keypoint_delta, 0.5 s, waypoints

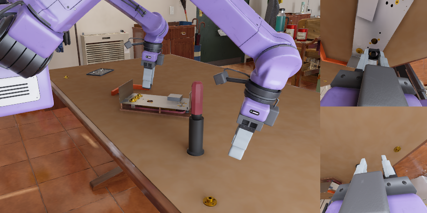R 167 309 565, -25 96 10, -35 1 -94, 46. L -52 292 1035, -16 99 2, -18 -1 -98, 31. Base. Camera 1155, -1 35 94, 100 2 0

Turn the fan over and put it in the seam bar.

R436536429549509480567509474 L489535501537504526536504463
